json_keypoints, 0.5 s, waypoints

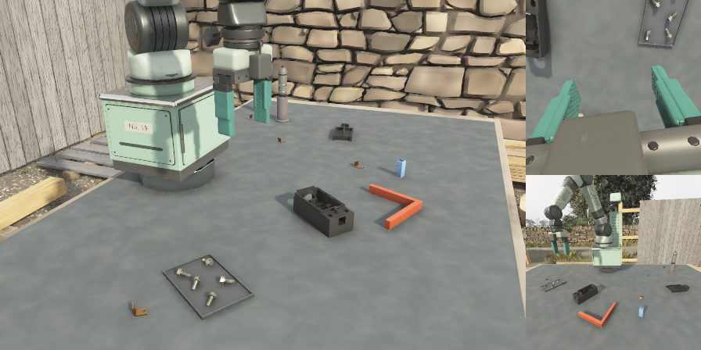R 320 -251 256, 0 0 -100, -27 -96 0, 82. Camera 638 -919 476, -36 84 -40, 92 39 -1
{"arm": {"points": [320.2, -251.2, 375.8, 333.6, -202.3, 255.7, 305.9, -300.5, 255.9]}}

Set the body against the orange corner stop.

{"arm": {"points": [412.6, -115.6, 256.0, 442.5, -74.2, 136.1, 382.9, -157.0, 136.0]}}
